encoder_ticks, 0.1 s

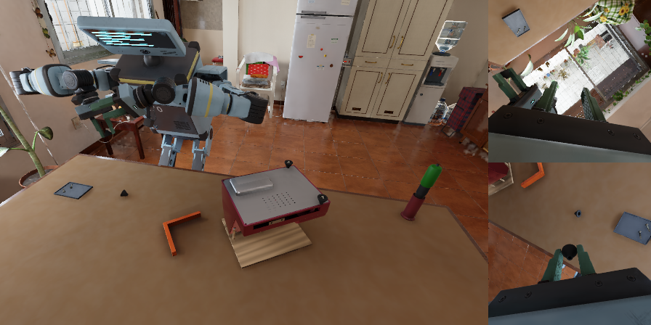R joints 126 43 -80 128 -87 74 53, 422 -72 221, 17 40 -90, 57 -78 -24, 28. L joints 122 48 -74 114 -81 32 125, 531 33 360, 35 -89 -30, 64 0 77, 46. Torso joints 356. Base. Camera 1137 600 649, -82 -15 -55, -20 98 3
3486,2536,1136,3499,1062,2887,2652,28,3436,2593,1203,3349,1129,2415,3473,46,356,0,0,2048

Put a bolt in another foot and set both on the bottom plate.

3479,2578,1199,3470,1094,2836,2598,0,3436,2593,1204,3349,1130,2415,3473,46,355,0,0,2048
